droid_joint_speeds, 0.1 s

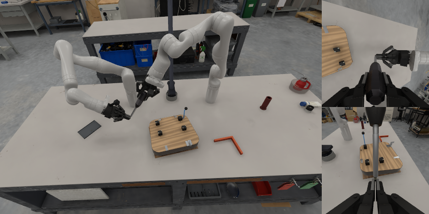R joints -75 54 -70 110 -3 59 103, 399 -309 216, 0 81 -59, 100 0 0, 2. L joints 34 27 -21 69 -11 62 -48, 400 -186 379, 1 -51 -86, 0 -86 51, 30. Camera 1043 -77 929, -71 -2 -71, 2 100 -5

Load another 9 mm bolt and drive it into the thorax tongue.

[0.00, -0.04, -0.04, 0.00, -0.03, 0.01, -0.02, 1.00, 0.00, 0.00, 0.00, 0.00, 0.00, 0.00, 0.00, 0.77]
